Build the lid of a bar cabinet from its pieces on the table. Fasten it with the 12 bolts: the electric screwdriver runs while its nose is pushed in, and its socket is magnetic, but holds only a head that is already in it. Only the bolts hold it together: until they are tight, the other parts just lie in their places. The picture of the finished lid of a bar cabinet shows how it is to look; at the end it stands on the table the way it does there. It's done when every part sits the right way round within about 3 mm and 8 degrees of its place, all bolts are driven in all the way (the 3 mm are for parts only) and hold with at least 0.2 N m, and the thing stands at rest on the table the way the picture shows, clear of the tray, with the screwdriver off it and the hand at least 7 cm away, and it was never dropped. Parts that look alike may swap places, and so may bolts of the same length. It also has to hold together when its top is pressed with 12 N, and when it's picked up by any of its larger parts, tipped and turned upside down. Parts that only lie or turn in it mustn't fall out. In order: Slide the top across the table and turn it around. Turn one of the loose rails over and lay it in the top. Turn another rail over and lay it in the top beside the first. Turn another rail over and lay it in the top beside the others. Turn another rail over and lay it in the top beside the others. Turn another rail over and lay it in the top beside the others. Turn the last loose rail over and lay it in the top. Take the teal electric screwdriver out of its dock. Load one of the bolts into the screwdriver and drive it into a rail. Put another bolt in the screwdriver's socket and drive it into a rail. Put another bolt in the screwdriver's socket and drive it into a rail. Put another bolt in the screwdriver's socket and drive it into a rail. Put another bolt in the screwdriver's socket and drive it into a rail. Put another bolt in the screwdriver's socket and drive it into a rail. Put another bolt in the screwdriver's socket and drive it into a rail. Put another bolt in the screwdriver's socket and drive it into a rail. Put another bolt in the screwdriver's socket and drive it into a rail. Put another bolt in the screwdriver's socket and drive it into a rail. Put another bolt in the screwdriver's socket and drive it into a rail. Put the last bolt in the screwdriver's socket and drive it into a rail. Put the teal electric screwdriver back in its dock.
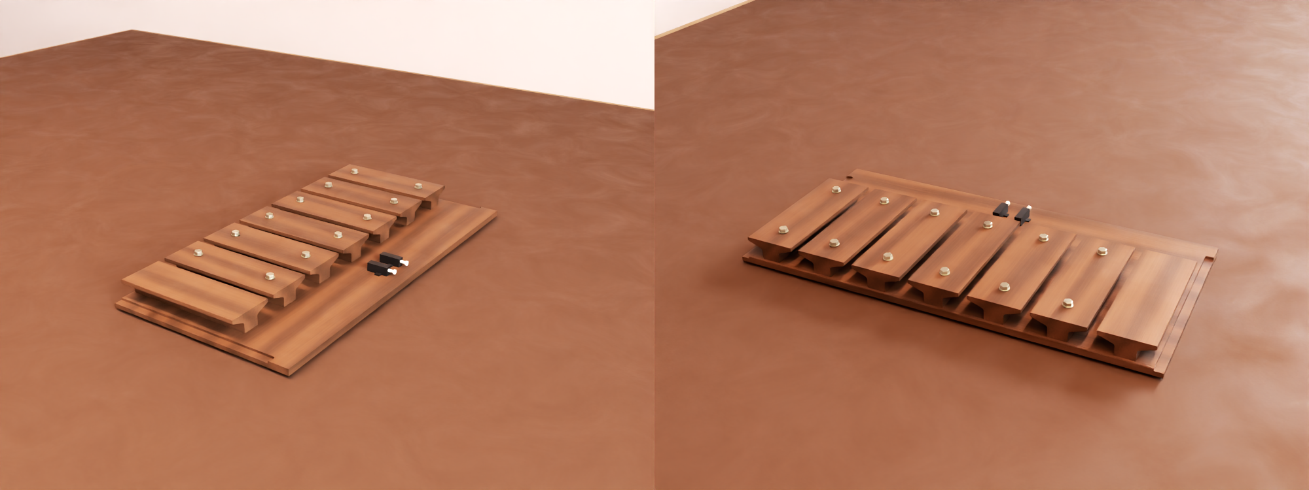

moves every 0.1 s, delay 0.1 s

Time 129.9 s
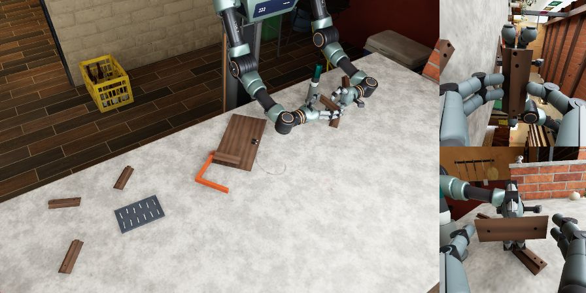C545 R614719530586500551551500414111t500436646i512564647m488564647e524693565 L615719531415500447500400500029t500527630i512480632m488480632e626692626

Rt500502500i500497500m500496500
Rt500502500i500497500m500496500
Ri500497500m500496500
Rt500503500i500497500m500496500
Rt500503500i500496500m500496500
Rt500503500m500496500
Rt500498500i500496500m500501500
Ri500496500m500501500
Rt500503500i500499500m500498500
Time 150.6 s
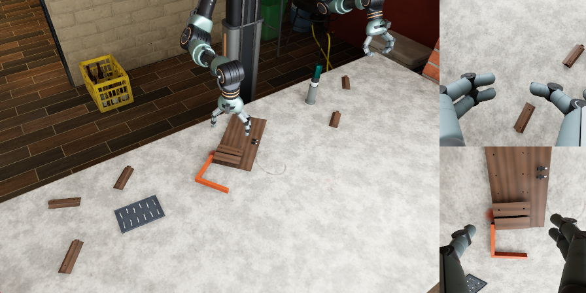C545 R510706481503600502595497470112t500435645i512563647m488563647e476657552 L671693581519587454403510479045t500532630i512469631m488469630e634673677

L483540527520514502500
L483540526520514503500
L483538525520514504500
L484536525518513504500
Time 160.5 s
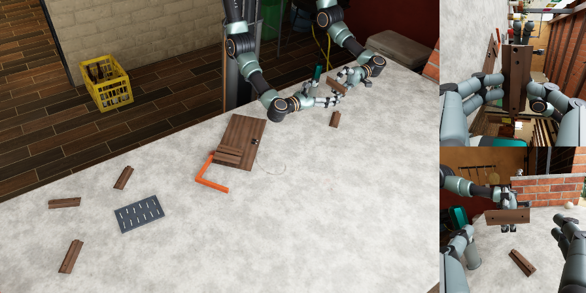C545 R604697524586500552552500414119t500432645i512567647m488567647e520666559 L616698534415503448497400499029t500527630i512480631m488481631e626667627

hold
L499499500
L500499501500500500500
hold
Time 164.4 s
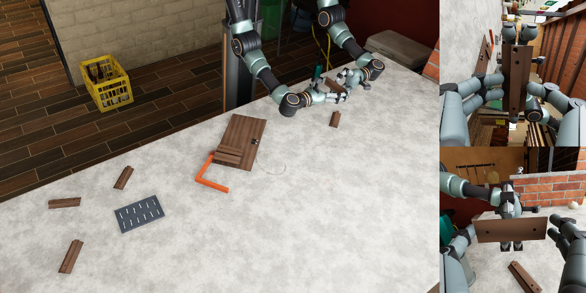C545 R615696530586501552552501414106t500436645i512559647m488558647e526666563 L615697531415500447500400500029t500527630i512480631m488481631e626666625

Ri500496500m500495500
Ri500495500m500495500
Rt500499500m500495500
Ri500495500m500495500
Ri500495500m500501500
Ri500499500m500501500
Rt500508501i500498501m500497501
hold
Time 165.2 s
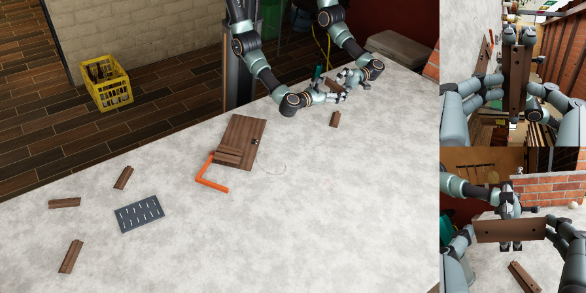C545 R615696530586501552552501414104t500434645i512554647m488555646e526666563 L615697531415500447500400500029t500527630i512480631m488481631e626666625

Ri500497500m500495500
Ri500496500
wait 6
Rt500505501m500495501 Lt500491496i500506497m500506497
Rt500509501i500493501m500492501 Lt500496499i500503499m500503499
Rt500513502i500490501m500489501 Lt500501500i500499500m500499500
Rt500513501 Lt500502500i500498500m500498500
Rt500514501i500489500m500488500 Lt500504500i500496500m500496500
Lt500506500i500491500m500491500
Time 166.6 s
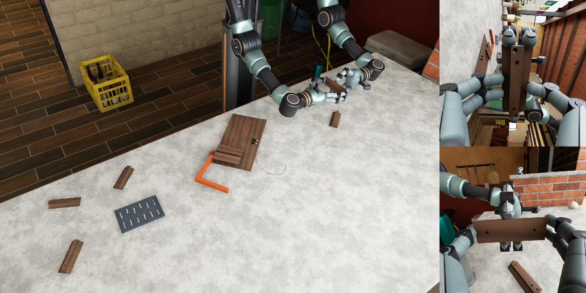C545 R615696530585501552552501415098t500439646i512554647m488554647e526666563 L615697531415500447500400500031t500528630i512479631m488480631e626666625

Lt500506500i500489500m500489500
Lt500503499i500492499
Lm500495499
hold
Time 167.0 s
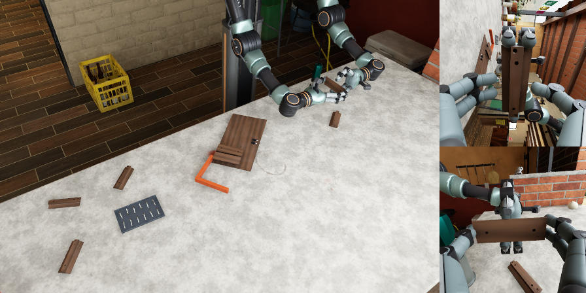C545 R615696530585501552552501414098t500438645i512553647m488553646e526666563 L615697531415500447500400500046t500533630i512470631m488470631e626666625

Lt500499500
L502499503
L505499505
L510499508
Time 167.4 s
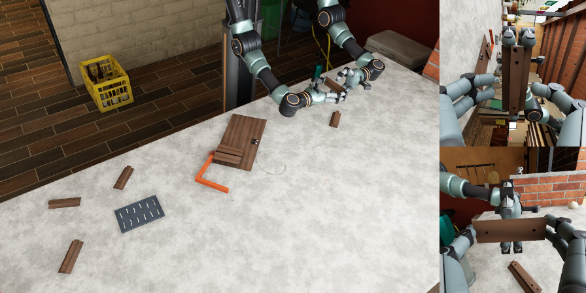C545 R615696530586501552552501414098t500438645i512553647m488553646e526666563 L616697532415500447500400500047t500533629i512469630m488468630e627666626

L512499509
L509499507
hold
L500498501
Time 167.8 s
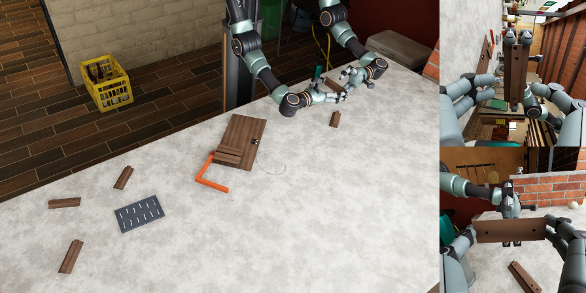C545 R615696530586501552552501414098t500438645i512553647m488553646e526666563 L619697534415500447500400500047t500533629i512469630m488468630e629666627

hold
hold
hold
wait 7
R496499500 L505499505
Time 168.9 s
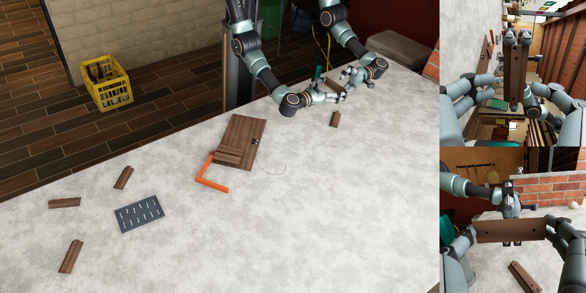C545 R615696530586501552552501414098t500438645i512553647m488553646e526666563 L619697534415500447500400500047t500533629i512469630m488468630e629666627

R492499498 L512499510
R484500493499500501500 L514498511
R476501489497500502500 L511497509
R466503485493500504500 L514496510500499498500
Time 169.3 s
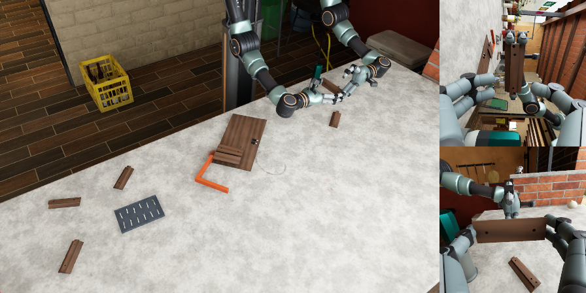C545 R610697527586503552552501414098t500438645i512553647m488553646e522667562 L625697538415500447500400500047t500533629i512469630m488468630e632666629

R458505484489499507500 L520496514499497496500
R457507484487499509500 L526494518499493490500
R462507487486499509500 L527492520498490485500
R464508489486498509500 L527490521498488481500
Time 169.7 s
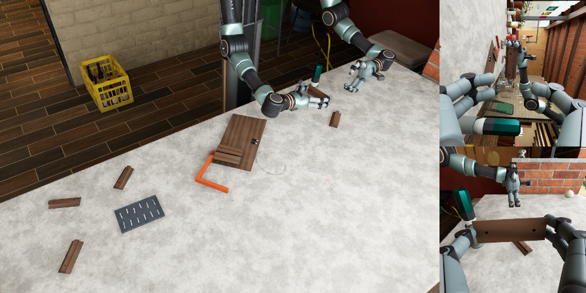C545 R593700520584522550553492416098t500438645i512553647m488553646e511669561 L634695543421510440487401500047t500533629i512469630m488468630e634670640

R463510489484497510500 L527489521498487477500
R461511487482496512500 L528487521498485474500
R457512484479495514500 L528485521499485470500
R454512483478494516500 L526483522500486468500
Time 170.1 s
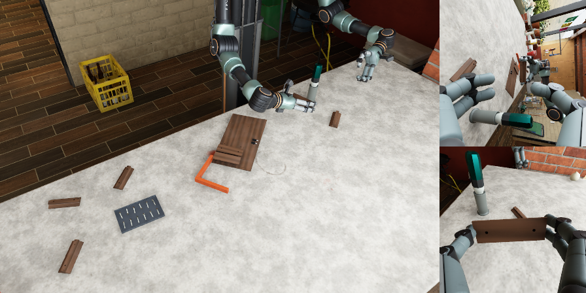C545 R579705515577544547559482421098t500438645i512553647m488553646e503669560 L645692551440532427457410497047t500533629i512469630m488468630e635673656

R454511484478493516500 L525483520502488469500
R453511484478492517500 L526483519504488468500
R454511485479492518500 L526484518505489468500
R453511485479491519500 L527483519507490467500
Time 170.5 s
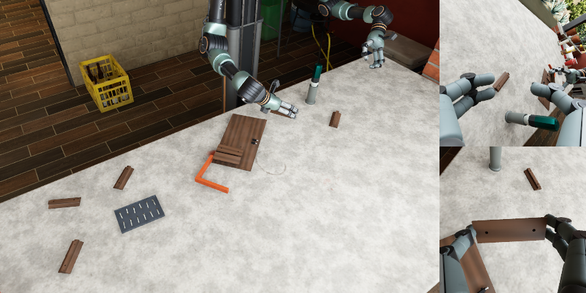C545 R557712507556576533573475436098t500438645i512553647m488553646e491667560 L658686559478557421420444481047t500533629i512469630m488468630e639671675

R454511486480490518500 L530483520509491468500
R456511487482490518500 L531483520510491469500
R455513487484490518500 L531484518510492473500
R456513487485490518500 L526487515509494480500
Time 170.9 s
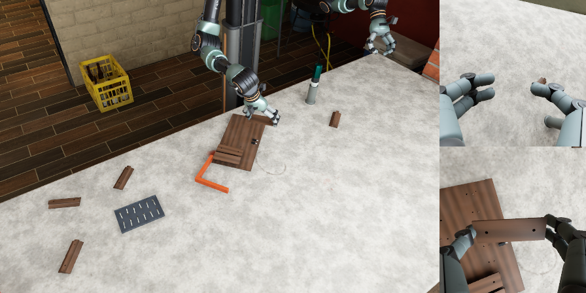C545 R538717501530594517587481454098t500438645i512553647m488553646e484667562 L672679567515569429407485466047t500533629i512469630m488468630e640670678

R455514486487490517500 L519491511507496487500
R456514484489491515500 L512495508505498492500
R462512486492494511500 L506498504
R467510489494495509500
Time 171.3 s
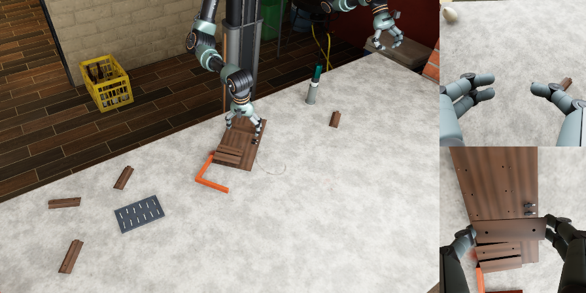C545 R521723495510599505594492467098t500438645i512553647m488553646e480666563 L678677570526571435407500462047t500533629i512469630m488468630e641669677

R477506492496497506500
R486503495497498504500 L499499501
R493501498
hold
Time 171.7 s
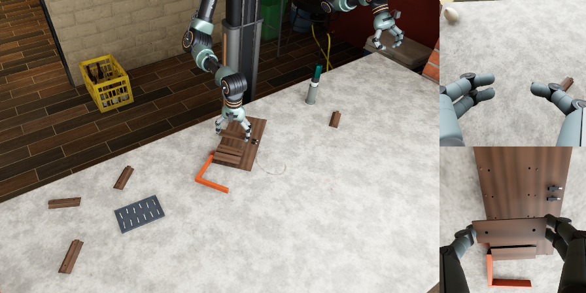C545 R512725491502600500596498471098t500438645i512553647m488553646e477665563 L678677570527571435407500462047t500533629i512469630m488468630e642669677

hold
hold
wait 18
R500501501
R500503501
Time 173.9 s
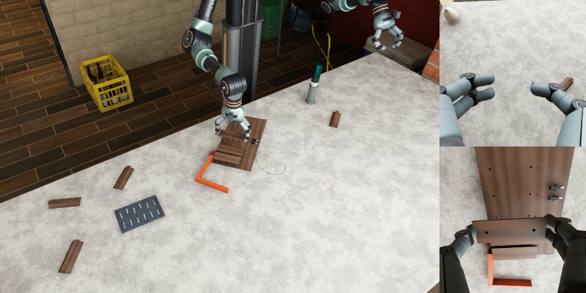C545 R512725491502600500596498471098t500438645i512553647m488553646e477665563 L678677570527571435407500462047t500533629i512469630m488468630e642669677

R500508501
R500512501
R500515501
R501516500
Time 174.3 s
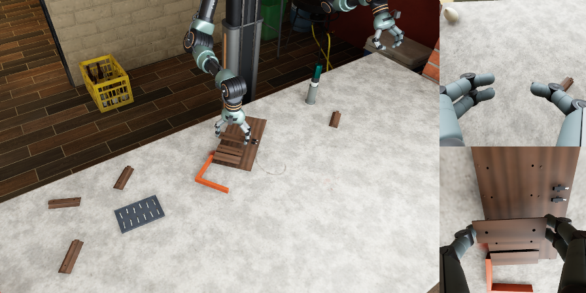C545 R513730491502600500596498471098t500438645i512553647m488553646e478666564 L678677570527571435407500462047t500533629i512469630m488468630e642669677

R501512500
R501507501
R501503501
hold
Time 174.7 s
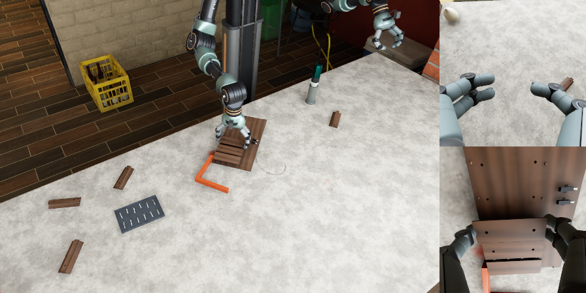C545 R513735491502600500596498471098t500438645i512553647m488553646e481667564 L678677570527571435407500462047t500533629i512469630m488468630e642669677

R500499501
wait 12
R500499500500501500500
hold
hold
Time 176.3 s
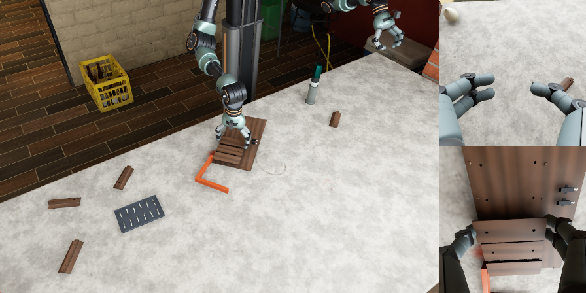C545 R513735491502600500595498470098t500438645i512553647m488553646e481667564 L678677570527571435407500462047t500533629i512469630m488468630e642669677

R500499501
hold
hold
R500499501
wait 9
R500500501
R501501500
R501501500499499500500
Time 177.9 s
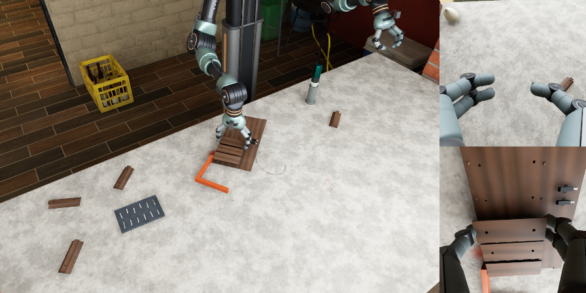C545 R514735491502600500595498470098t500438645i512553647m488553646e481667564 L678677570527571435407500462047t500533629i512469630m488468630e642669677

R501501501
hold
R499501501
R498501501i500491500
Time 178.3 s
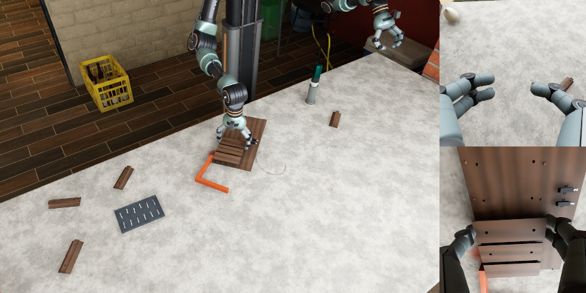C545 R514736491502600499596498471098t500438645i512553647m488553646e482668565 L678677570527571435407500462047t500533629i512469630m488468630e642669677

R499501501
R499501501
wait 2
Ri500490501
hold
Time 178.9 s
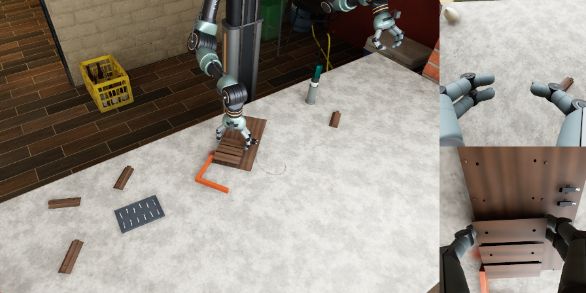C545 R514736491502600499596498471098t500439645i512553646m488553646e482668565 L678677570527571435407500462047t500533629i512469630m488468630e642669677

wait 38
Rt500507501i500495500m500494500 L500497501t500500501i500501500m500501500
Rt500501500i500500501m500500501 L500494501t500497500i500503499m500503499
R500500501t500498500i500502500m500501500 L497494499501501500500t500496499i500504499m500504499
R500499501t500497500i500503500m500503500 L491499494503502499500t500496499
R500498500t500496500i500504500m500503500 L485511489507504498500t500502500i500498501m500499501
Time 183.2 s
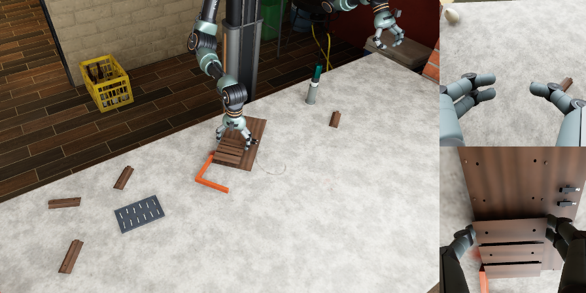C545 R514736491502600499596498471102t500437645i512555647m488555646e482668565 L678675570526572435407501463042t500530629i512471630m488471630e640670674

R500496500t500494500i500509500m500509500 L481525485512508497500
R499493500t500498500 L479535483517512497500
R499489500t500501500 L481540484521515497500t500501500
R500487501 L482541484523517498500
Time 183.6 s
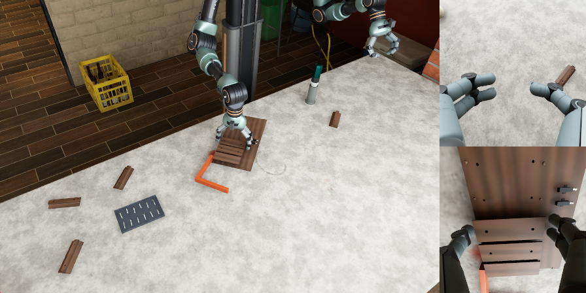C545 R514734491502600499596498471114t500432645i512563647m488563647e481667564 L670687564521582447403510477045t500532629i512469631m488470631e624677654

R501486501 L481541484524519499500
R502482502500502500500t500501500 L480540483524520500500
R504473502499505499500 L480540483523521501500
R510465503497514496500 L481540482521520503500
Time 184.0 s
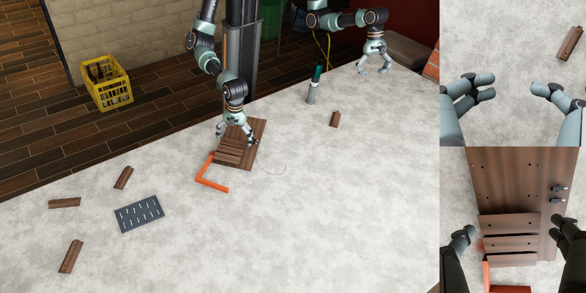C545 R514729491502600499595498470113t500434645i512564647m488564647e479667564 L663702558512594469401514504046t500532629i512469631m488470631e616675639

R518459503494527492500 L482541483518519504500
R524459503493537488500 L484537485514515504500
R527463504493541485500 L486533489511511503500
R526469504495542482500 L490524492507507502500
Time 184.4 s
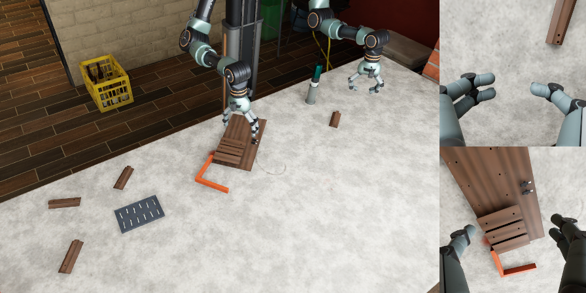C545 R522712491512598487574483435112t500435645i512564647m488564646e471664566 L655721550502600495406503534046t500532629i512469631m488470631e616667622

R525472502497542481500 L494514495503505501500
R525472502498541479500 L497506498
R527473503499541477500 L499502500
R526473505501540475500 L500500501500500500500
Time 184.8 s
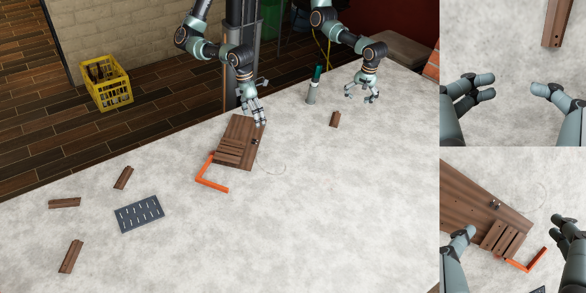C545 R533700492526592471518466408112t500435645i512564647m488564646e467663569 L652727548501600500408500540046t500532629i512469631m488470631e616665619

R524473505503538474500
R524471505504537473500
R526469504505535472500
R528469505505531472500
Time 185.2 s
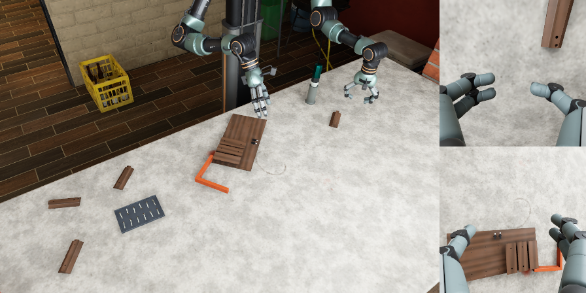C545 R544689493539581457456475414112t500435645i512564647m488564646e467665572 L652727548501600500408500540046t500532629i512469631m488470631e616665619

R527473505505524477500
R522478505504516484500
R516484503502509490500
R509491501501504495500
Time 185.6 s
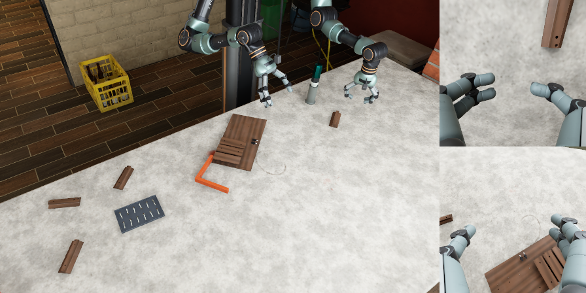C545 R554679494547571448427498431112t500435645i512564647m488564646e474669574 L652727548501600500408500540046t500532629i512469631m488470631e616665619

R503496501
hold
hold
hold
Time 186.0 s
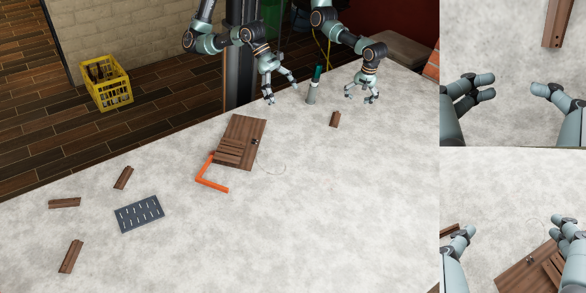C545 R555677494548571448426500433112t500435645i512564647m488564646e476670574 L652727548501600500408500540046t500532629i512469631m488470631e616665619

hold
hold
B500491500
B500476500
B500459501
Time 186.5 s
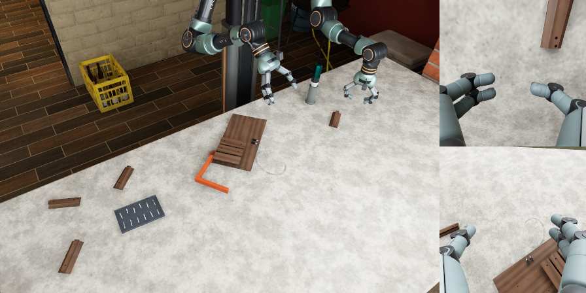C545 R554677493547571447426499433112t500435645i512564647m488564646e472670572 L650727547500600500408500540046t500532629i512469631m488470631e613665617

B500449501
B500446500
B500451500
B500464500
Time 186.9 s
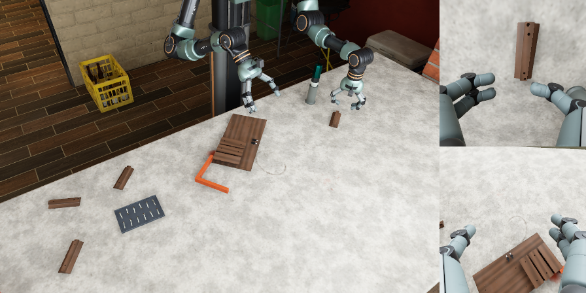C545 R535678481548571448426500433112t500435645i512564647m488564646e458670563 L632727536501600500408500540046t500532629i512469631m488470631e599665608

B500482500
hold
hold
hold
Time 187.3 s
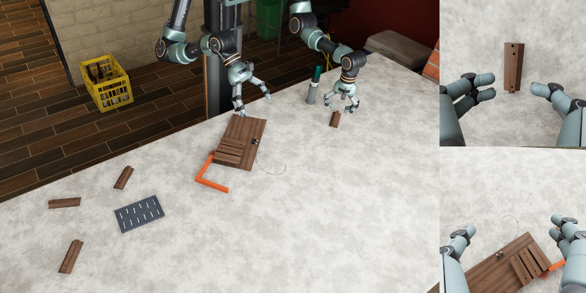C545 R530677478548571448426500433112t500435645i512564647m488564646e451670558 L627727533501600500408500540046t500532629i512469631m488470631e591665603

R497500500500501500500
L496498499
hold
hold
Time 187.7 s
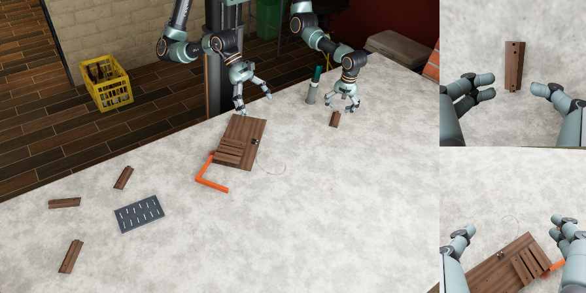C545 R530677478547571447426500433112t500435645i512564647m488564646e451670559 L627727533501600500408500540046t500532629i512469631m488470631e591665603

hold
hold
hold
hold
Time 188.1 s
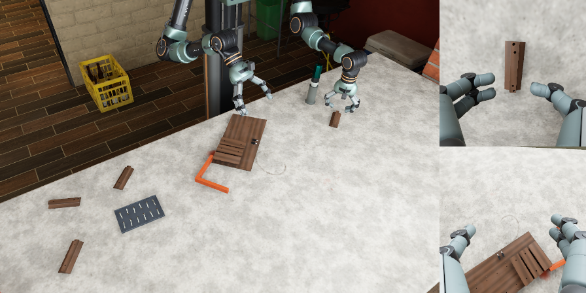C545 R530677478547571447426500433112t500435645i512564647m488564646e451670559 L627727533500600500408500540046t500532629i512469631m488470631e591665603

hold
hold
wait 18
L500501501
L500503500
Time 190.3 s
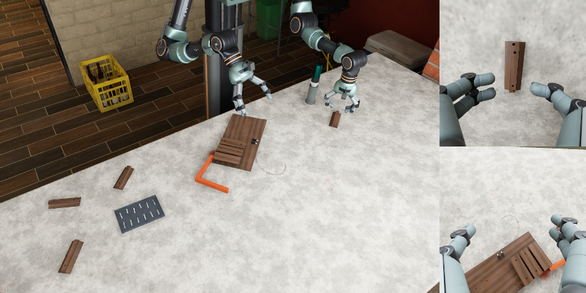C545 R530677478547571447426500433112t500435645i512564647m488564646e451670559 L627727533500600500408500540046t500532629i512469631m488470631e591665603

L499508500
L499513500
L499519501
L499522501499499500500
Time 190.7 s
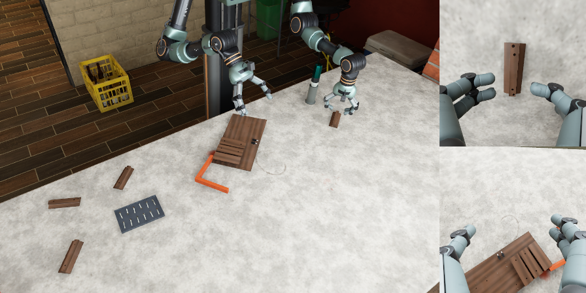C545 R530677478547571447426500433112t500435645i512564647m488564646e451670559 L627731532500600501408500540046t500532629i512469631m488470631e592664603

L499520501
L499517501
L500512501
L500508502
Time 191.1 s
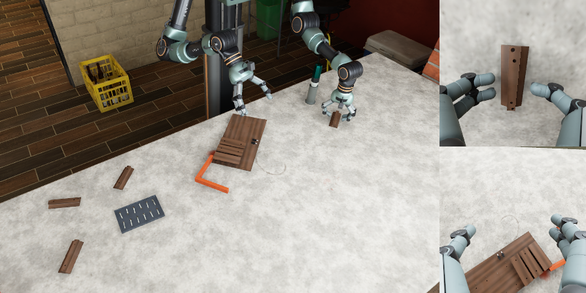C545 R530677478547571447426500433112t500435645i512564647m488564646e451670559 L627739532500600500408500539046t500532629i512469631m488470631e593664602

L500504502
hold
hold
hold
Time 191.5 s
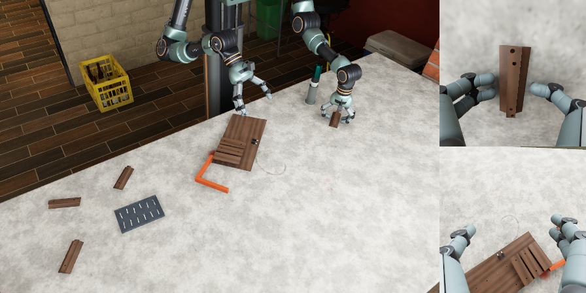C545 R530677478547571447426500433112t500435645i512564647m488564646e451670559 L627742533500600500408500539046t500532629i512469631m488470631e593664602

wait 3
L500500501
hold
L500500501
L500500501
L500501501
Lm500499500
Lt500497500i500501500m500501500
Lt500493500i500505500m500505500
